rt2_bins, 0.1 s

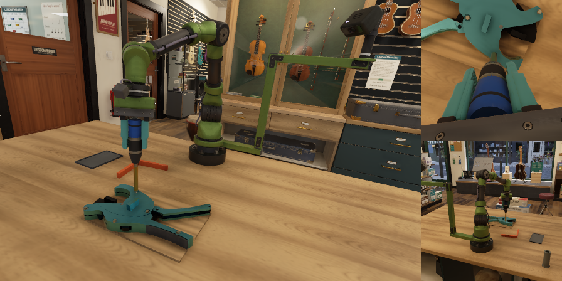R 421 -48 183, 13 8 -99, 50 -86 0, 37. Camera 854 318 388, -89 -32 -31, -37 93 9

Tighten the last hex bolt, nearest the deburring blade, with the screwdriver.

0 128 128 128 128 128 128 252
